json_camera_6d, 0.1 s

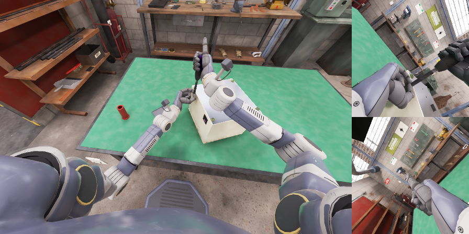R 50 -257 484, -83 -51 22, 56 -72 42, 0, tips 65 95 80, 22 34 65, 6 31 59, -11 28 52, -28 41 71. L 105 -124 609, 96 -27 7, 26 79 -56, 0, tips 16 -41 106, 19 -53 107, 7 -44 65, -10 -42 58, -21 -41 53. Base. Camera 1377, 0 -58 -82
{"right": {"position": [0.050, -0.257, 0.484], "rotation": [0.052, -0.471, -0.881, 0.556, -0.719, 0.417], "gripper": 0.000, "thumb": [0.065, 0.095, 0.080], "index": [0.022, 0.034, 0.065], "middle": [0.006, 0.031, 0.059], "ring": [-0.011, 0.028, 0.052], "little": [-0.028, 0.041, 0.071]}, "left": {"position": [0.105, -0.124, 0.609], "rotation": [-0.101, -0.556, -0.825, 0.261, 0.786, -0.561], "gripper": 0.000, "thumb": [0.016, -0.041, 0.106], "index": [0.019, -0.053, 0.107], "middle": [0.007, -0.044, 0.065], "ring": [-0.010, -0.042, 0.058], "little": [-0.021, -0.041, 0.053]}, "base": [0.000, 0.000, 0.000]}

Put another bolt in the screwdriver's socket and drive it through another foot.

{"right": {"position": [0.049, -0.252, 0.480], "rotation": [0.072, -0.468, -0.881, 0.483, -0.756, 0.441], "gripper": 0.000, "thumb": [0.065, 0.096, 0.079], "index": [0.022, 0.035, 0.063], "middle": [0.006, 0.033, 0.058], "ring": [-0.011, 0.029, 0.051], "little": [-0.028, 0.041, 0.071]}, "left": {"position": [0.107, -0.125, 0.607], "rotation": [-0.099, -0.557, -0.825, 0.260, 0.785, -0.562], "gripper": 0.000, "thumb": [0.018, -0.043, 0.105], "index": [0.020, -0.050, 0.106], "middle": [0.007, -0.044, 0.065], "ring": [-0.010, -0.042, 0.058], "little": [-0.021, -0.041, 0.053]}, "base": [0.000, 0.000, 0.000]}
